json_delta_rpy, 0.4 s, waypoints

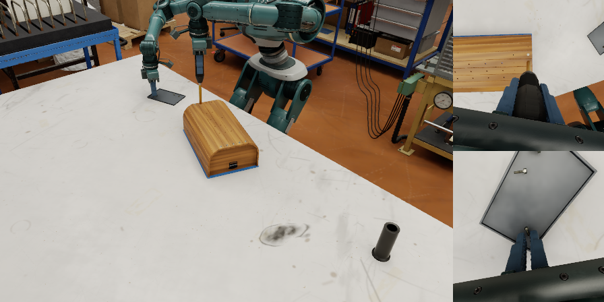R 451 -267 785, 0 1 -100, 40 92 1, 8. L 451 73 1020, 0 0 -100, -60 -80 0, 31. Base. Camera 1225 1058 1586, -54 -59 -60, -74 67 1

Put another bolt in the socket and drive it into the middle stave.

{"right": {"position": {"x": 0.3, "y": -0.1, "z": -0.2}, "grip": 0.16}, "left": {"position": {"x": -0.1, "y": 0.0, "z": -3.4}, "rotation": {"roll": 0.0, "pitch": 0.1, "yaw": 0.0}, "grip": 0.00}, "base": {"forward": 0.0, "left": 0.2, "turn_left": 0.0}}
